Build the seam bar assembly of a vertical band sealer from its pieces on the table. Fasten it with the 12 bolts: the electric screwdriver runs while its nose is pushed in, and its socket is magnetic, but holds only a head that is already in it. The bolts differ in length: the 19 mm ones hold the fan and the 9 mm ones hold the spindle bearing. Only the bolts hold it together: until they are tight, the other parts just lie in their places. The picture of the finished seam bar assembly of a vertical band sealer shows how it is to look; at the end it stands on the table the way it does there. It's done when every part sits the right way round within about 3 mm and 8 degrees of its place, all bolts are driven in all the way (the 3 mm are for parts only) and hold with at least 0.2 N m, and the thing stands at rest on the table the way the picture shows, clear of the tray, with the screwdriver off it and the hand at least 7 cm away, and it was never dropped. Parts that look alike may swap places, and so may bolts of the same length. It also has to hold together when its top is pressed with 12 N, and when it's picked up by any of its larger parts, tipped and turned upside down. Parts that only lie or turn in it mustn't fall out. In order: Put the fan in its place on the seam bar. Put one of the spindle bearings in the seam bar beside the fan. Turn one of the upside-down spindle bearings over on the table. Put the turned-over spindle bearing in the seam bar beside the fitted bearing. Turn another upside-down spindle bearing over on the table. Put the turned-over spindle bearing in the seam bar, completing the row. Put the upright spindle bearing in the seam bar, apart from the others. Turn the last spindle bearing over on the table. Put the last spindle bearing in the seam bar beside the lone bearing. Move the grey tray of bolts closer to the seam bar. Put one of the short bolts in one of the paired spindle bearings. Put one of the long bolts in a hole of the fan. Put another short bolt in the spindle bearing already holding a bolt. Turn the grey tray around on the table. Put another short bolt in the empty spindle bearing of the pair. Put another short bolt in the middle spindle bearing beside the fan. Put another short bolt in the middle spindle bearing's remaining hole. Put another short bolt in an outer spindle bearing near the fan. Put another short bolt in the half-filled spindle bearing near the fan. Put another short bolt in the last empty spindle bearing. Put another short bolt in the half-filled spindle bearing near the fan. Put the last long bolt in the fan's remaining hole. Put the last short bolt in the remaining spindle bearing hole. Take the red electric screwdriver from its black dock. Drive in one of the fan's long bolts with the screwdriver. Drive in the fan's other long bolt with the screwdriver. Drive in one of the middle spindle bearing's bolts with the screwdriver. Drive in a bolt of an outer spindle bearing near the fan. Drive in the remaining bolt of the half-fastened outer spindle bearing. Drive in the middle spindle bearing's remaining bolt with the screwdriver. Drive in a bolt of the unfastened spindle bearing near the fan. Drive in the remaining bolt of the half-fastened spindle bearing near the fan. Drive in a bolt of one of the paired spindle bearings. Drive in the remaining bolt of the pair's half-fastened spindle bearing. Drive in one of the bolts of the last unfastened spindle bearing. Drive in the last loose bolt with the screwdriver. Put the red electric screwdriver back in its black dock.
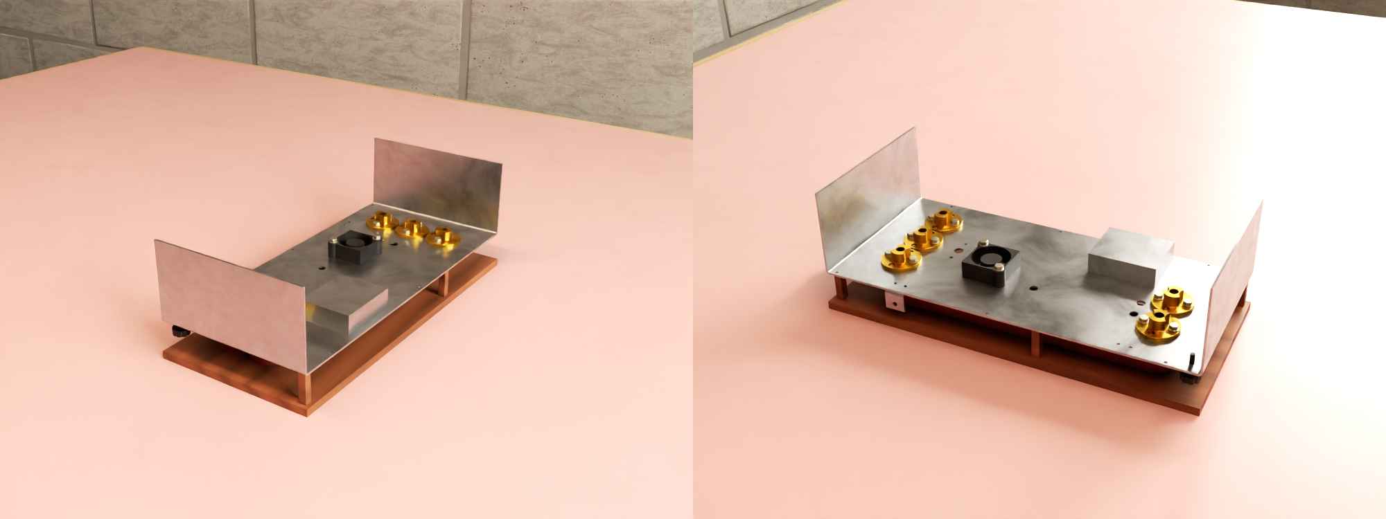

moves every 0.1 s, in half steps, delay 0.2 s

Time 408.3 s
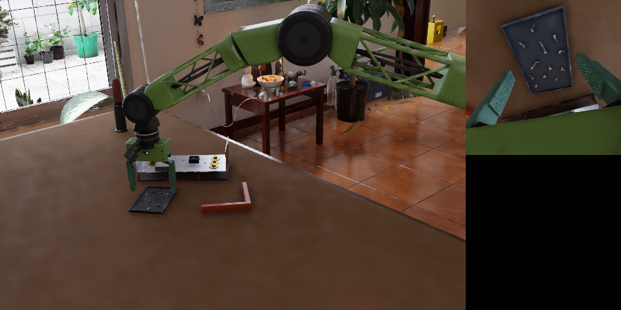C523 R438671598500600503402499519104e540565573

hold
hold
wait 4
B503498502
B510493506
B520486512
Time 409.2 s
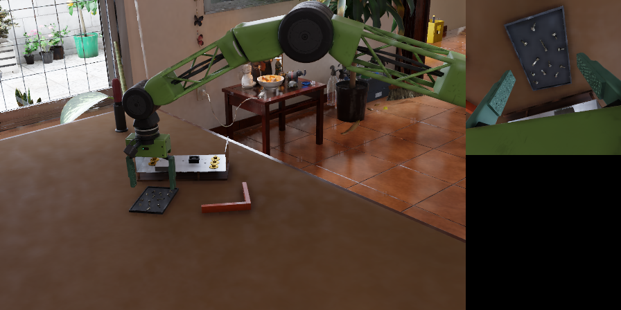C523 R438669598500600503402499519104e540564573

R498502501 B530479517
B538473522
B544468526
B548463529
B551460531
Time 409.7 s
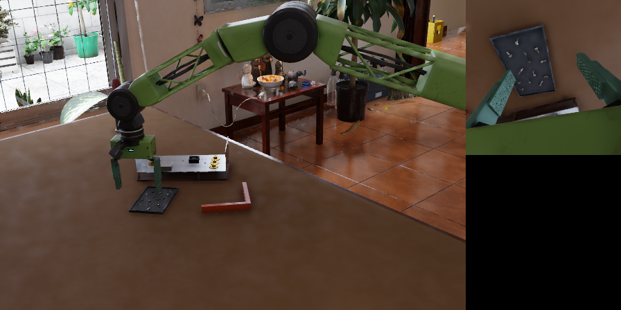C523 R423669595499600503401499513104e525564577

B552457532
B550456532
B548456532
B544458530
B539461527
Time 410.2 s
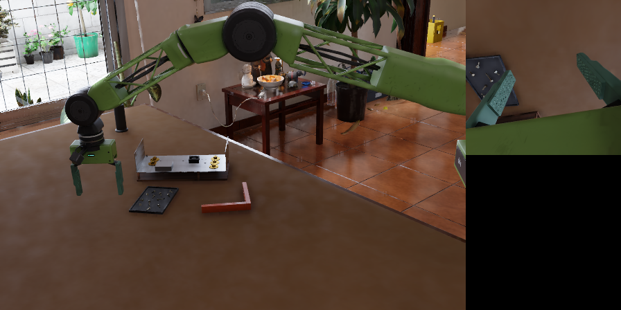C523 R397669590499600503400499502104e501564583

B532467522
B525473518
B517481513
B510489507
hold
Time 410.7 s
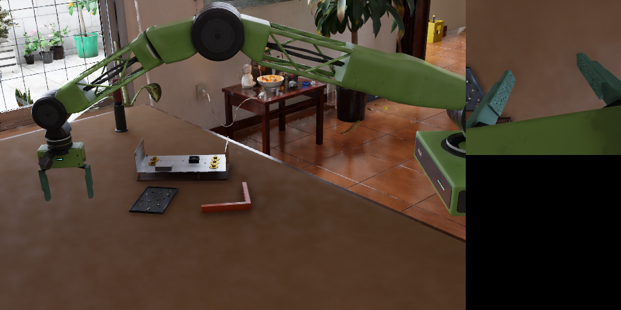C523 R381670585499600503400499493104e486564587

hold
hold
hold
hold
hold
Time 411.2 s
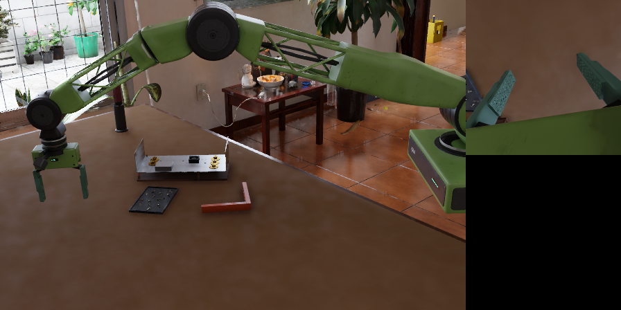C523 R380670584499600503400499492104e486564587

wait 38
R500498500
R502494499
R502490499
R504488499498496501500
R504486499496490499500
R508484499496484499500
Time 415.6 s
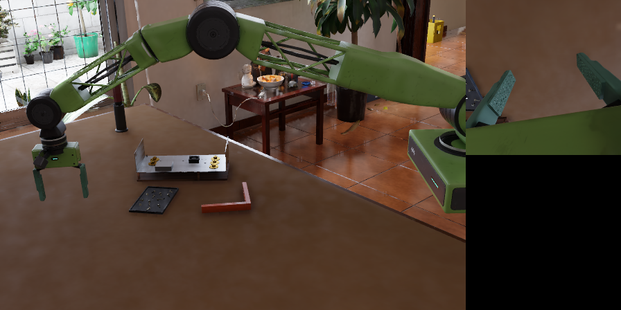C523 R380668584499600503400499492104e486562588

R513488500493480498460
R516490499490474497460
R519494500489468498460
R521496499486466496500
R523494500487466494500
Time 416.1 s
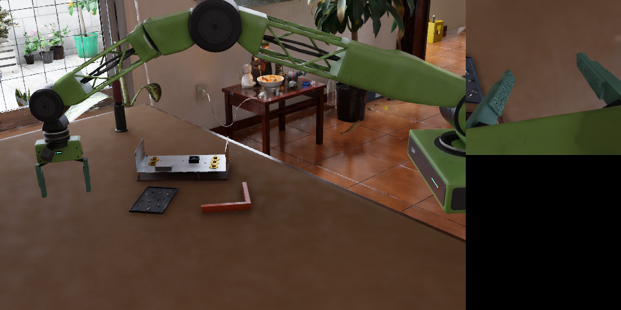C523 R383665584500600496404499474104e488558590

R523496500487466494460
R523496499487466494460
R523496500489466493462
R523500499489466491500
R525498500490466491500
